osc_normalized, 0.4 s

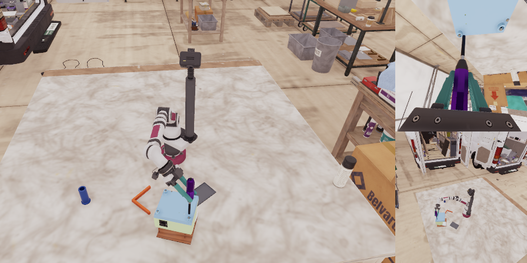R 409 436 338, -12 71 -69, -98 -17 -1, 30. Camera 1042 869 1292, -65 -43 -63, -57 82 3

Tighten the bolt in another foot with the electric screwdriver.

[0.045, 0.029, 0.046, 0.000, 0.000, 0.000, 1.00]
